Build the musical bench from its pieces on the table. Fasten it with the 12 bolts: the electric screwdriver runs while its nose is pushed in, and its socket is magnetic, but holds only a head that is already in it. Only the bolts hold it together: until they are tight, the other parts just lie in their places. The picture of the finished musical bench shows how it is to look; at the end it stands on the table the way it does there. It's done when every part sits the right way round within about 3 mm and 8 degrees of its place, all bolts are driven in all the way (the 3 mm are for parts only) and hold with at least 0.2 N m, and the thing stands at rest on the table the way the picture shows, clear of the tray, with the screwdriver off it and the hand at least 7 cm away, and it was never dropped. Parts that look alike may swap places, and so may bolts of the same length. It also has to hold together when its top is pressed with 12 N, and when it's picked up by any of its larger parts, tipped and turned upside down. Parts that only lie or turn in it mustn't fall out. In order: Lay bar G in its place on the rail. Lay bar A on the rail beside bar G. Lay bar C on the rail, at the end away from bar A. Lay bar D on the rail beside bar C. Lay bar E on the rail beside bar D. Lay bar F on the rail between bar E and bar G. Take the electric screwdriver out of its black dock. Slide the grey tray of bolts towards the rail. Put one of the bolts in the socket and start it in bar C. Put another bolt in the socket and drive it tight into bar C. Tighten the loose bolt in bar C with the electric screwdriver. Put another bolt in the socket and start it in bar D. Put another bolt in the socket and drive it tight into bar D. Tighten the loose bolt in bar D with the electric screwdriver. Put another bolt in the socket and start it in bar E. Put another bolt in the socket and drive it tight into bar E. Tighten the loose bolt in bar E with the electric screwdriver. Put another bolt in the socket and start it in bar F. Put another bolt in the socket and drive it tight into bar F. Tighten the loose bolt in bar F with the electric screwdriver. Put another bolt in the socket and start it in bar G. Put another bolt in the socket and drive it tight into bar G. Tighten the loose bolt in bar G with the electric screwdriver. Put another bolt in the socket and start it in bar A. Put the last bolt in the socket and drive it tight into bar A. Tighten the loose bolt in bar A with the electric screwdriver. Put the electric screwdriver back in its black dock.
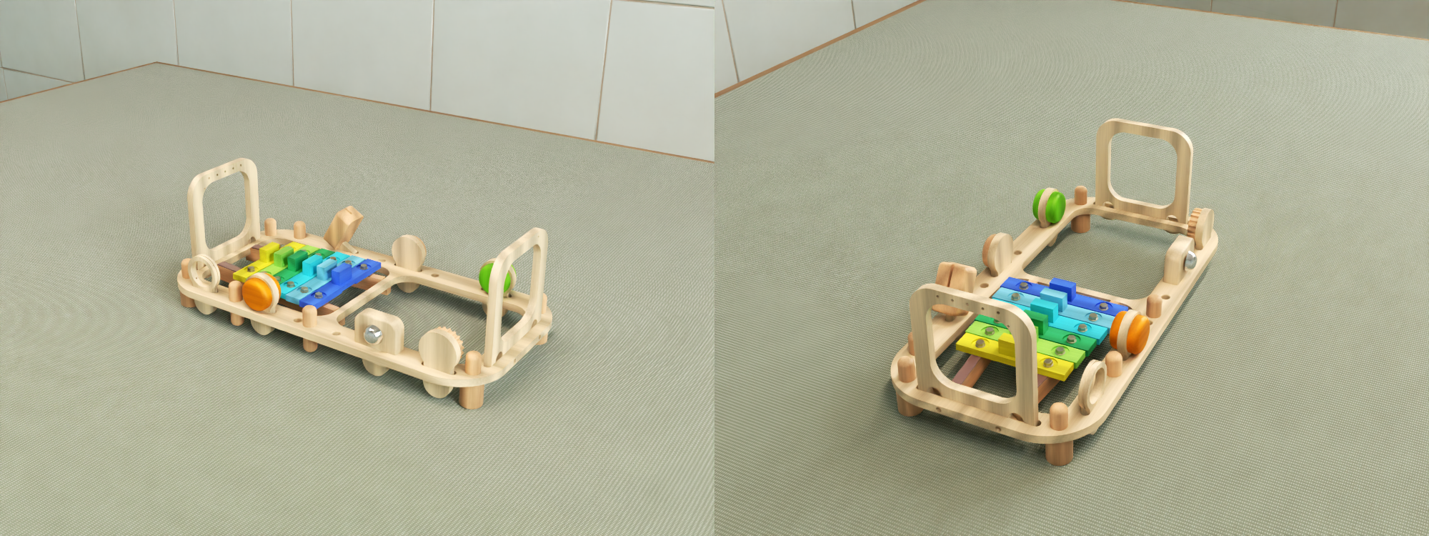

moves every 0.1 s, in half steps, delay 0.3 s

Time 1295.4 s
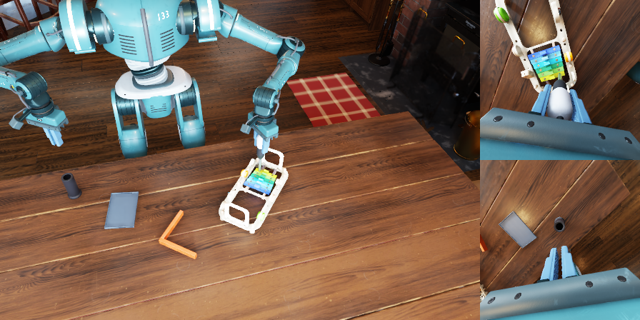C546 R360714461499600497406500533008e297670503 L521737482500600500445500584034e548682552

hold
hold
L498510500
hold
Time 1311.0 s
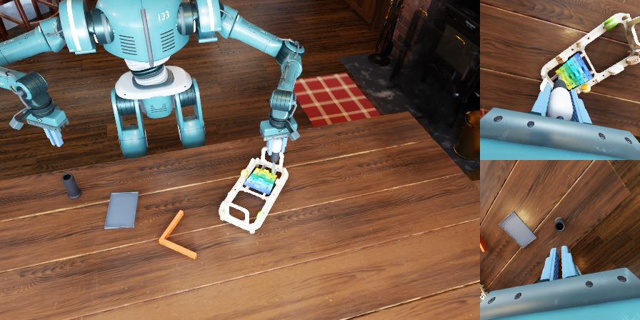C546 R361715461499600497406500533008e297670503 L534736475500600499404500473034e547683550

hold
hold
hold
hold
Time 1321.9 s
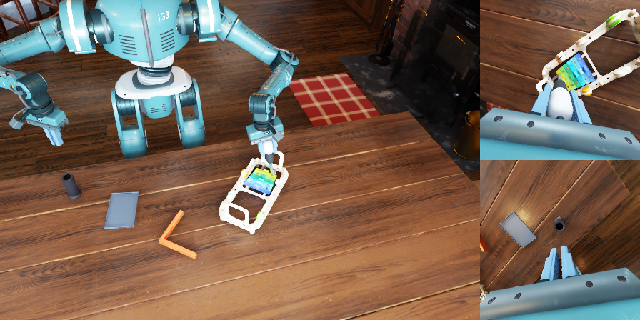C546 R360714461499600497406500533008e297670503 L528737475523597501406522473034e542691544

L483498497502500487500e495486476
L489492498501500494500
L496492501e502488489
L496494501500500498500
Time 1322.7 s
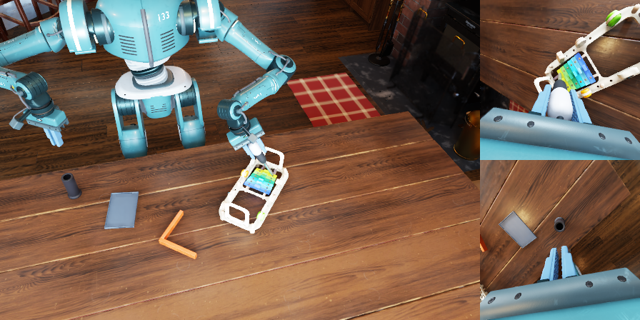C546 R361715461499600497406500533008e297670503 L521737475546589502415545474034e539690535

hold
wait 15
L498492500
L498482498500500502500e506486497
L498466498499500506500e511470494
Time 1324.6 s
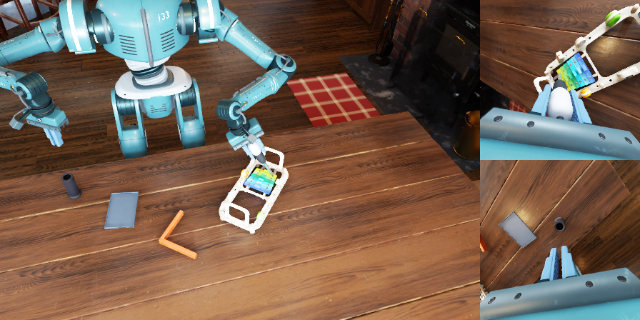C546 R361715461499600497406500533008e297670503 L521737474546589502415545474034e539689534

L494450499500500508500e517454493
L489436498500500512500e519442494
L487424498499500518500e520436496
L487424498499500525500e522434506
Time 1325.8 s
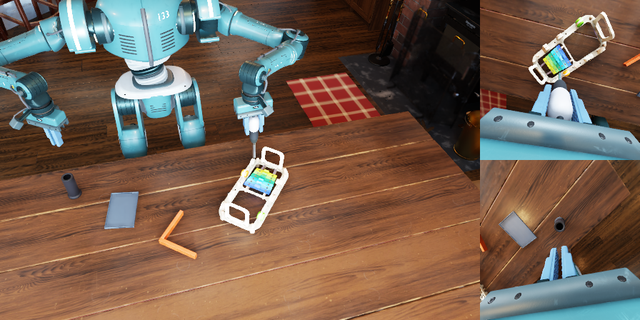C546 R361715461499600497406500533008e297670503 L514711474504600499404504474034e547667538

hold
hold
hold
hold
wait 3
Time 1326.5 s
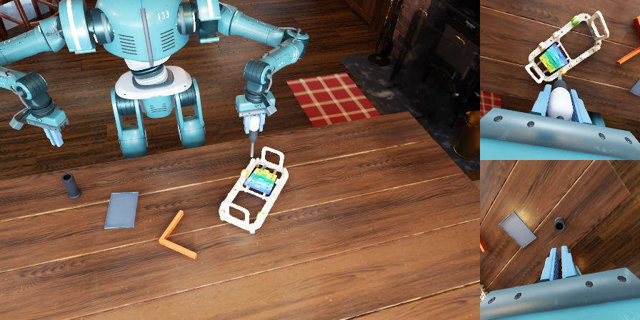C546 R361715461499600497406500533008e297670503 L514710474500600499404500474034e548667540

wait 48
B500499500
B499496500
B498492500
B496487500
B495483500
B494479501
B494475501
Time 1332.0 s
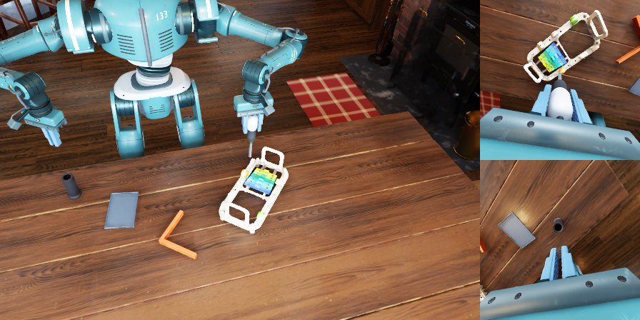C546 R358714461499600497406500533008e295670503 L512710474500600499404500474034e546667540

B493472500
B492469500
B491467501
B491465501
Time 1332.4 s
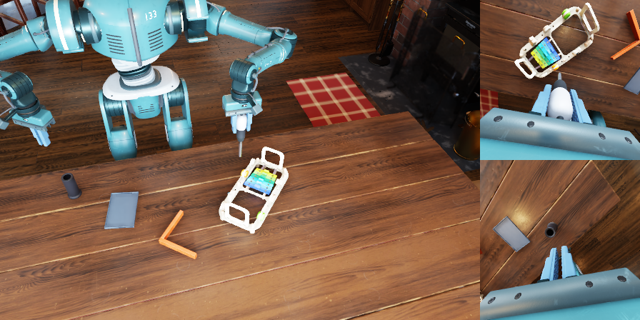C546 R349714461499600497406500533008e287670502 L502710474500600499404500473034e538667540

B490463500
B490461500
B489460501
B490460501
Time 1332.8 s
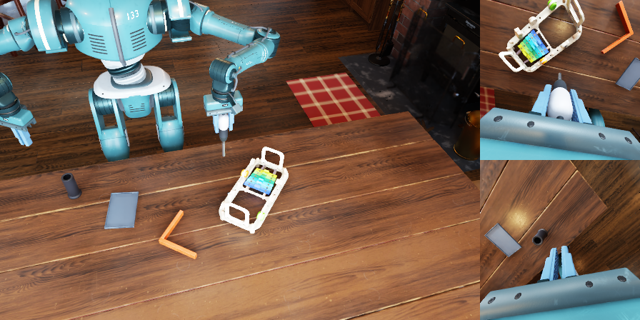C546 R334714461499600497406500533008e273670502 L488710474500600499404500473034e524667540

B490461501
B490462501
B490463501
B490464500
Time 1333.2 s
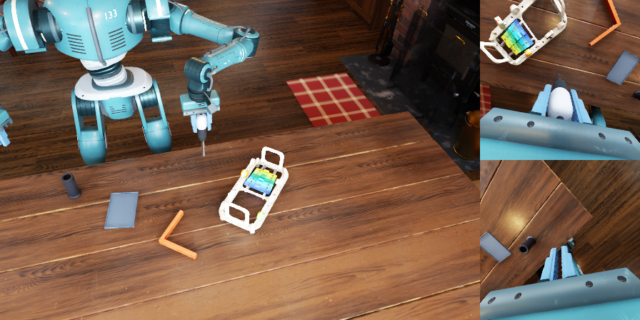C546 R317715460499600497406500533008e255670502 L470710474500600499404500473034e506667540

B491466500
B492469500
B493472501
B493475501
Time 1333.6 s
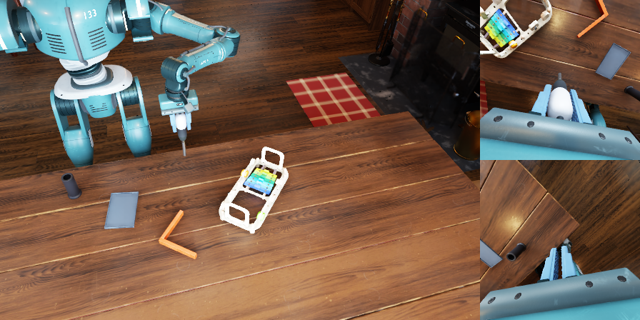C546 R301715460499600497405500533008e239670501 L454710474500600499404500473034e490667540

B494478500
B495482500
B496486500
B497490500
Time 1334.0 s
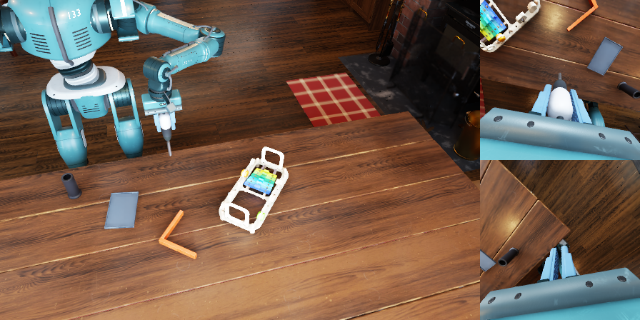C546 R290715460499600497405500532008e227670501 L443710474500600499404500473034e478667540

B499494500
hold
hold
hold
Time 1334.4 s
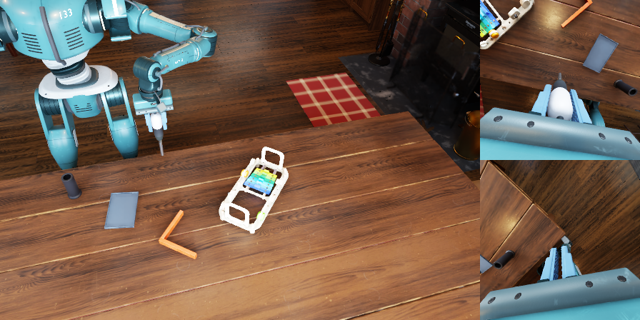C546 R284715460499600497405500533008e220670501 L437710474500600499404500473034e471667540

hold
hold
hold
hold
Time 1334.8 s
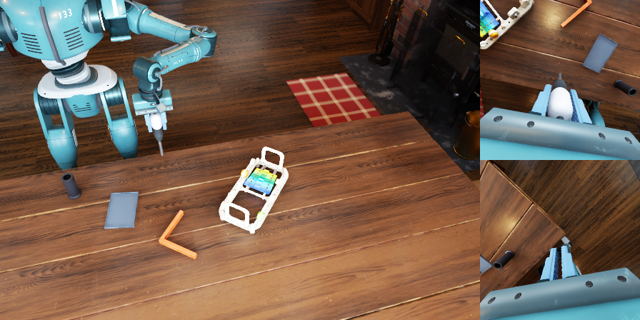C546 R284715459499600497405500532008e220670500 L437710473500600499404500473034e471667540

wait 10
L498498500
L487498498
L475498495
L451498489
L428498485
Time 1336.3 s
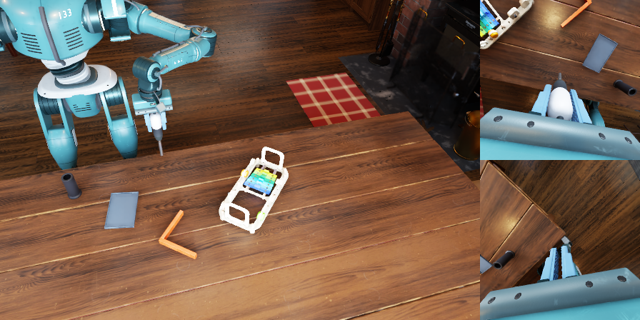C546 R284715459499600497405500532008e220670500 L437710473500600499404500473034e471667540

L407500481
L396502479
L390502478e453498425
L390502476e449484426
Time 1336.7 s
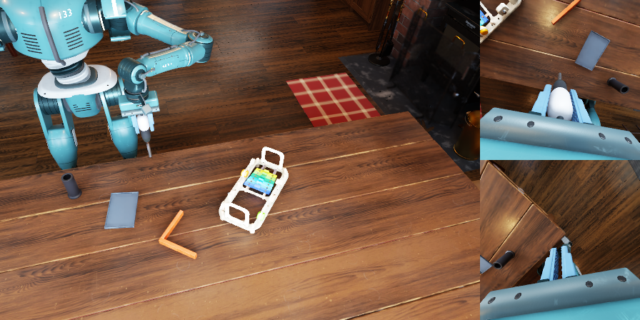C546 R284715459499600497405500533008e220670500 L422710470500600499404500473034e466669530

L390500476
L388500479
L390502480
L392502478e425496439
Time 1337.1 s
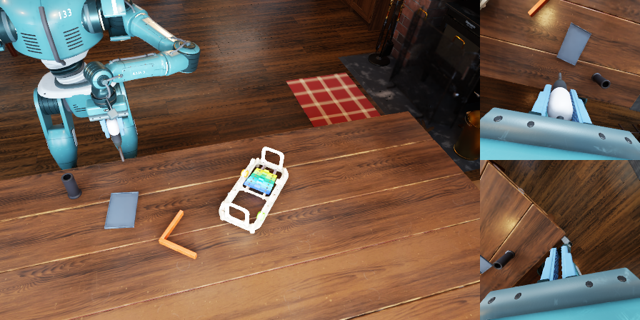C546 R284714459499600497405500532008e220670500 L402711466500600499404500473034e458668518

L392504478
L394504479
L405508483
L420510485
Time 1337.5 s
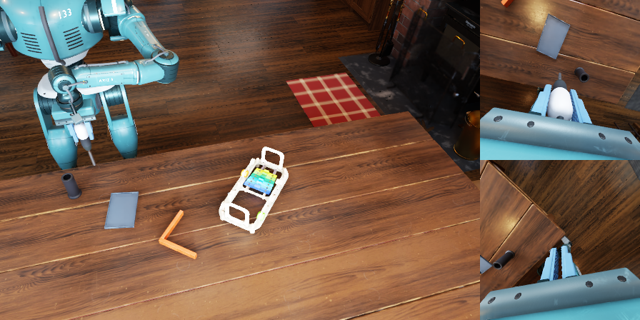C546 R284715459499600497405500532008e220670500 L379711461500600499404500473034e443669504

L443512489
L466512492
L485506495
hold
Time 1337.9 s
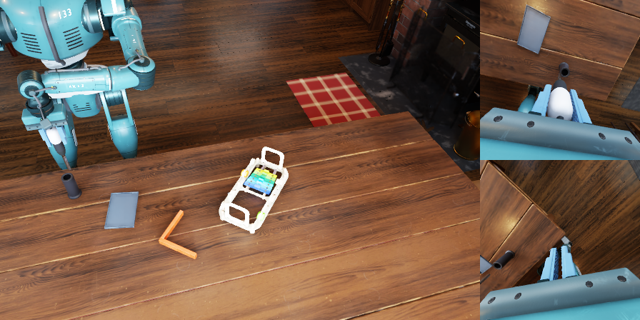C546 R284715459499600497405500532008e220670500 L360713458500600499404500473034e426669495

L500498500
hold
hold
hold
hold
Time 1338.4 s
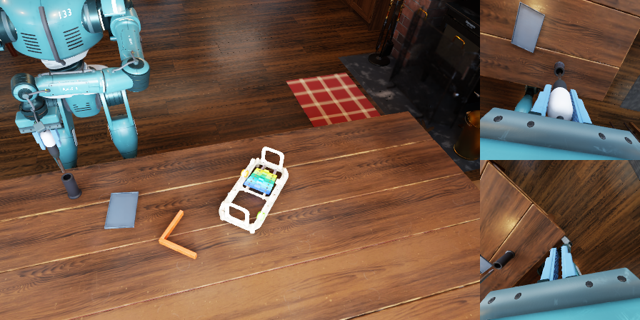C546 R284715459499600497405500532008e220670500 L357715457500600499404500473034e422670493

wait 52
L500502500
L500510502
L502520502
L502530502
L500540500
L500546500
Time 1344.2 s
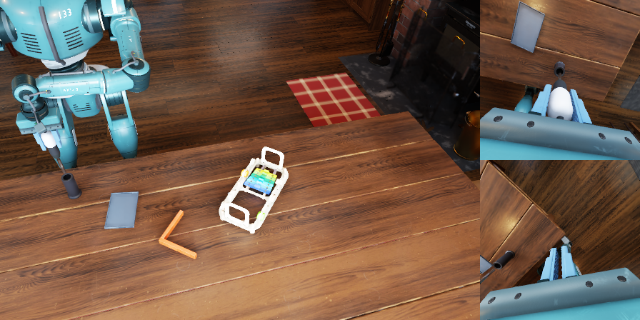C546 R284715459499600497405500532008e220670501 L357717457500600499404500473034e422670493

L500550500
L500554502e501520506
L500550502
L502544500
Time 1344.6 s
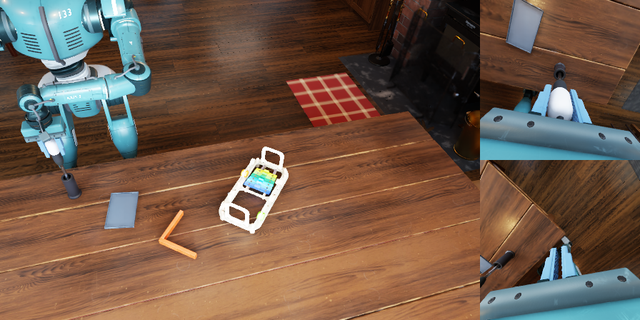C546 R284715459499600497405500532008e220670501 L357725457500600499404500473034e422674494

L502534500
L500526500
L500516500
L500508500
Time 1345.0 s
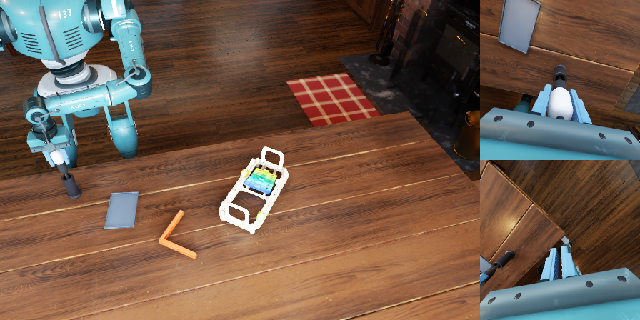C546 R284715459499600497405500532008e220670501 L358736457500600499404500473034e422679496

hold
hold
hold
hold
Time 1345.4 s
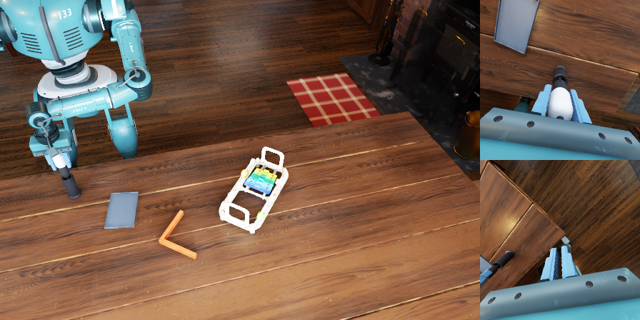C546 R284715459499600497405500532008e220670501 L358739457500600499404500473034e422681496

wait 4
L500500500
L500506500
L500510500
L498510500
L498510500
L500510500
L500510500
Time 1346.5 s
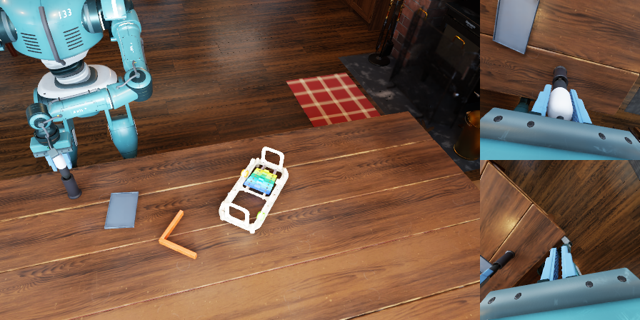C546 R284715459499600497405500532008e220670501 L358740457500600499404500473034e422682497

L500510500
L500508500
L500498500
hold
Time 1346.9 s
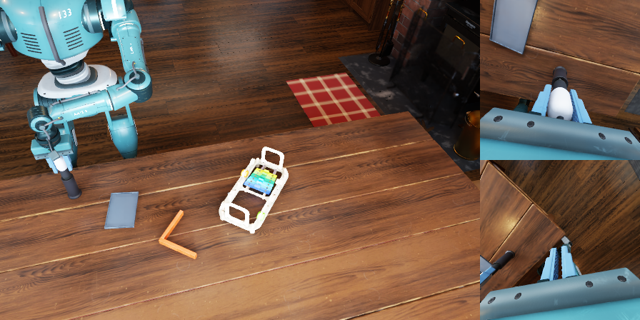C546 R284715459499600497405500532008e220670501 L358743457500600499404500473034e422683497

hold
hold
hold
hold
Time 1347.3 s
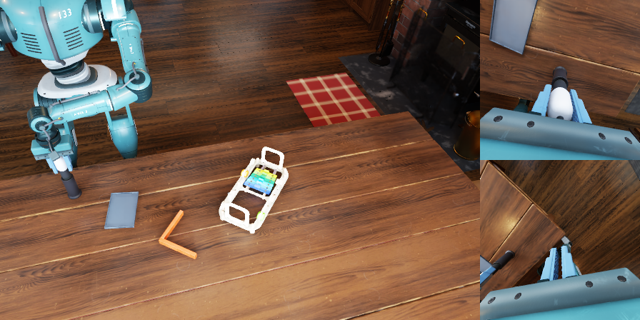C546 R284715459499600497405500532008e220670501 L358743457500600499404500473034e421683497

hold
hold
hold
L500500500500500500536
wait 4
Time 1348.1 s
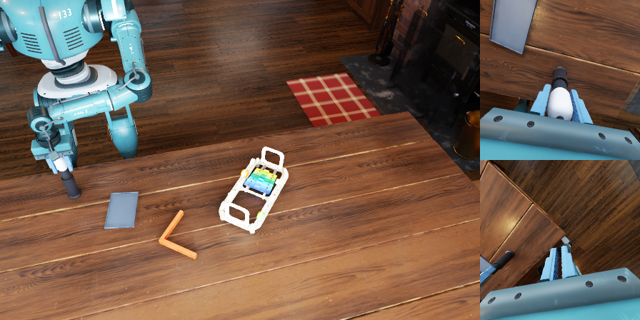C546 R284715459499600497405500532008e220670501 L358743457500600499404500473041e421683497

hold
hold
hold
hold
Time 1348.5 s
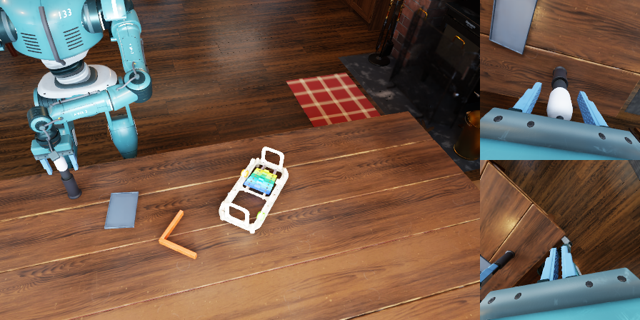C546 R284715459499600497405500532008e220670501 L358743457500600499404500473070e421683497

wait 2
L500498500
L500494500
L500484500
L500472498
L500454498
L500438500
L505430503
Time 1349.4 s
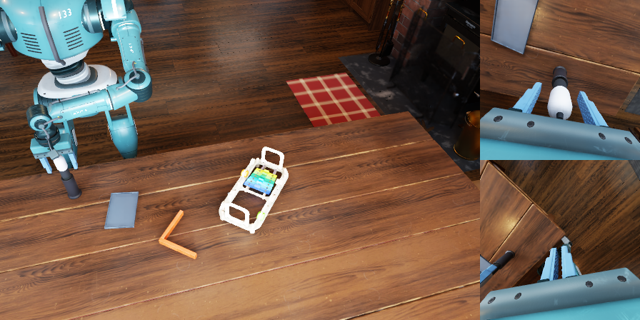C546 R284715459499600497405500532008e220670501 L358741457500600499404500473070e422682497

L507426505
L518434509
L530446517
L550462527e552480517
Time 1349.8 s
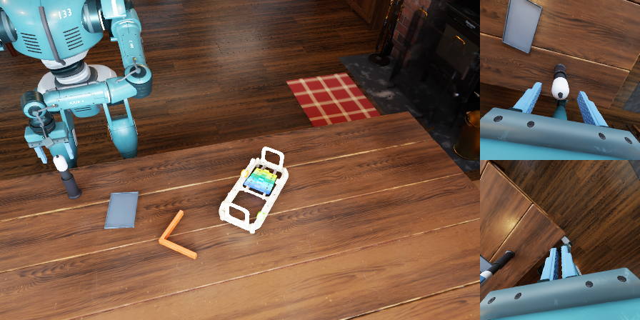C546 R284715459499600497405500532008e220670501 L358728457500600499404500473070e423677495

L569478540
L582490547
L589500550
L593504551
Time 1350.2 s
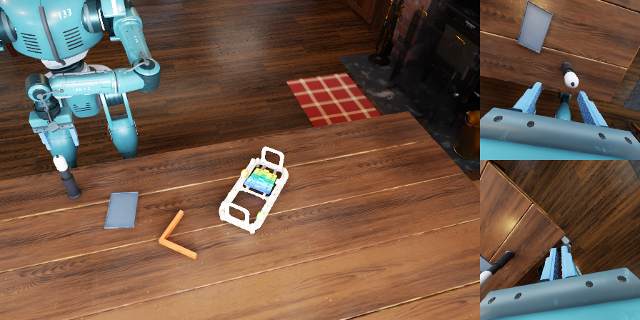C546 R284715459499600497405500532008e220670501 L366717461500600499404500473070e429672497

L596504555
L598502555
L598502555
L596502555e571484594
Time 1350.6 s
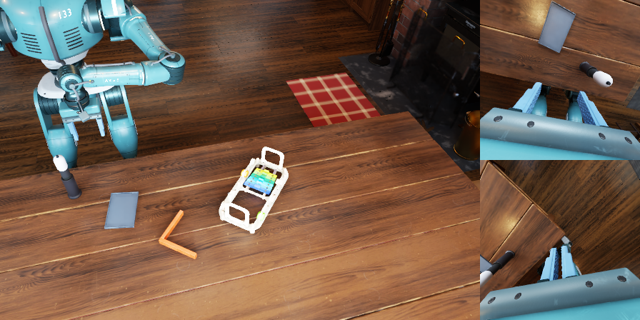C546 R284715459499600497405500532008e220670501 L385717472500600499404499473070e447673508

L594500553
L594498553
L596498555
L598500555
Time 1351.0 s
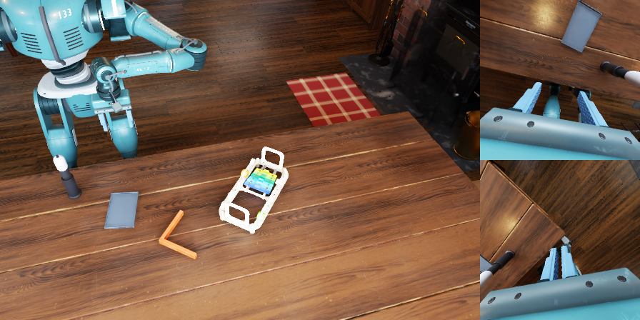C546 R284714459499600497405500532008e220670501 L405717484500600499404499473070e463672527

L600502552
L591504548
L577504542
L557502532
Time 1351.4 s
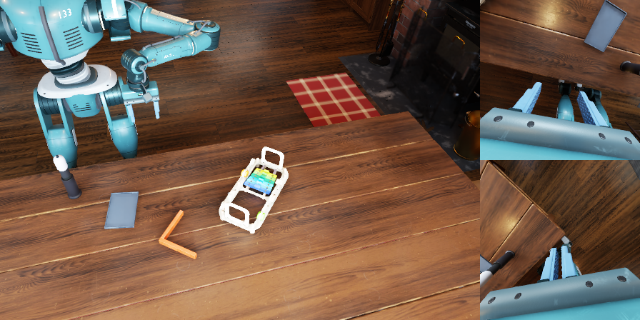C546 R284715459499600497405500532008e220669501 L425717495500600499404499473070e473667550

L539500521
L521500512
L509500504
hold
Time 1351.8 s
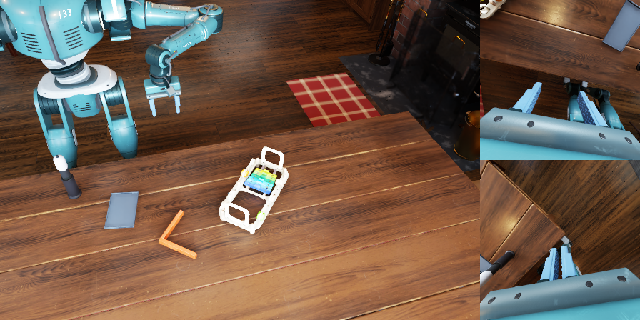C546 R284715460499600497405500533008e220669501 L440717503500600499404499473070e476661570

hold
hold
hold
hold
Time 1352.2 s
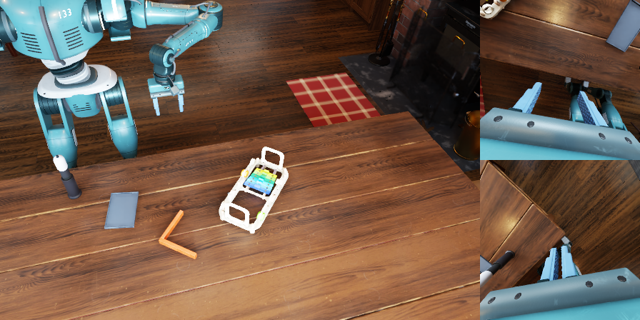C546 R284715459499600497405500533008e220669501 L442717505500600499404500473070e475660573

hold
hold
hold
hold
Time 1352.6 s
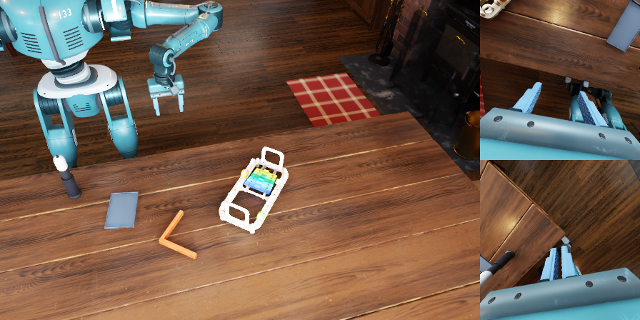C546 R284715459499600497405500532008e220670501 L442717504500600499404500473070e475660573

hold
hold
hold
hold
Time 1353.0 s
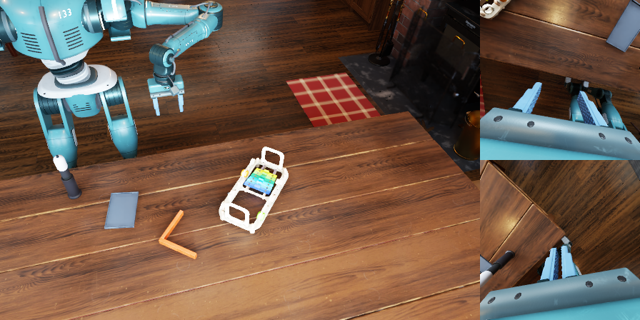C546 R284715459499600497405500532008e220670501 L442717504500600499404500473070e475660572

done
